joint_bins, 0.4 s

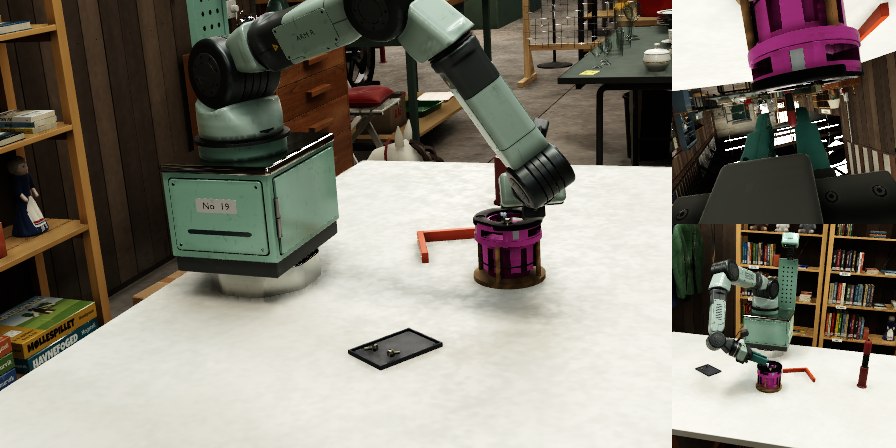R joints 22 66 18 87 39 73 33, 457 71 146, -31 86 -41, -94 -35 -2, 24. Camera 847 -1475 603, -41 86 -29, 91 40 -8

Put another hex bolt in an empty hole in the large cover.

111 97 105 142 81 112 119 65
